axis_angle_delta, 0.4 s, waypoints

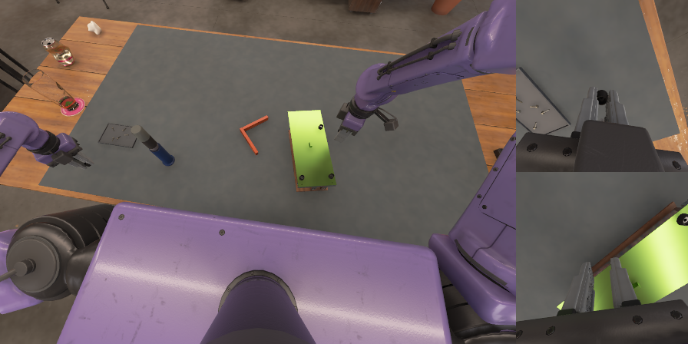R 489 -220 132, 0 0 -100, -94 34 0, 25. L 286 649 69, 0 0 -100, -77 64 0, 15. Base. Camera 105 8 677, 36 5 -93, 14 -99 0

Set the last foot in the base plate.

right position: -0.1 -0.2 0.0
left position: 0.3 -0.1 0.2; rotation: -0.11 0.42 -0.90 0.4; gripper: 0.0
base: 0.0 0.0 -0.2
